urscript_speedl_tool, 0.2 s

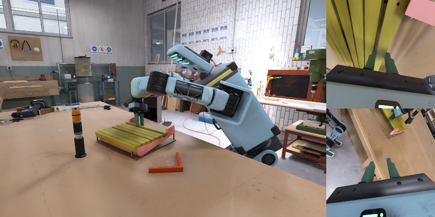R -59 205 1477, -20 61 -77, -73 -62 -30, 34. L -135 320 1023, 11 91 -41, 62 26 74, 26. Base. Camera 1153, 0 22 98, 100 0 0

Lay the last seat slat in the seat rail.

speedl(in_tool([0.000, 0.000, 0.000, 0.00, 0.00, 0.00]), a=5) # right
rq_move(175) # right
speedl(in_tool([0.002, -0.010, 0.001, 0.00, 0.00, 0.00]), a=5) # left
rq_move(254) # left
set_base([0.000, 0.000, 0.00])
